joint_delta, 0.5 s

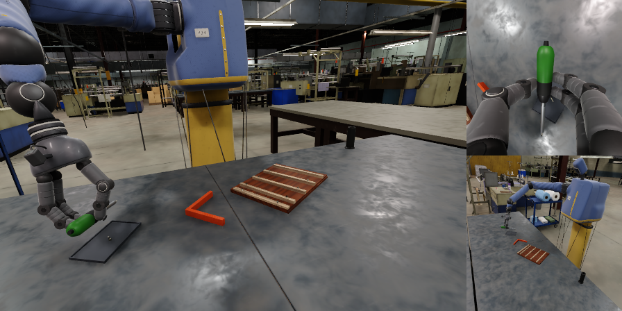R joints 87 58 -114 85 -43 4 -144, 850 -479 118, 26 23 -94, -10 -96 -26, 23, tips 0 -23 176, 15 22 177, -15 23 177. Torso joints 843. Base. Camera 1343 -292 374, -91 27 -31, 30 95 -6

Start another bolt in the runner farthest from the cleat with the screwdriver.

R466545577628519455889485t500524490i500481493m500480492 T498
